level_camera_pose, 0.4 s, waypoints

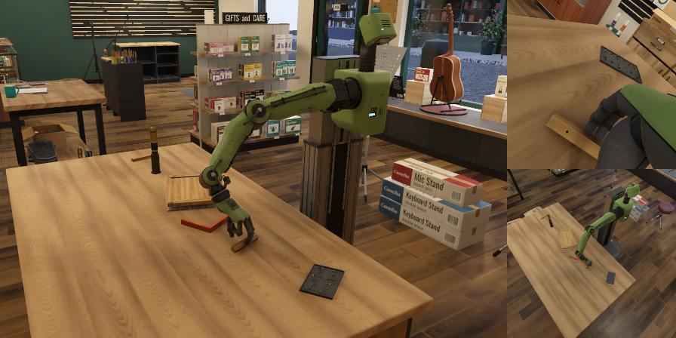R -38 721 1314, 3 100 2, 80 -2 -60, 50, tips 15 15 125, 24 79 125, 7 80 125, -10 40 66. Base. Camera 750, 0 34 94, 100 -1 0
R491680579503600502580498440050t500500500i500500500m500500500r500500500 B500500500

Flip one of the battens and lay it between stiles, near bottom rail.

R491682578503600502580499439050m499501501r500499499
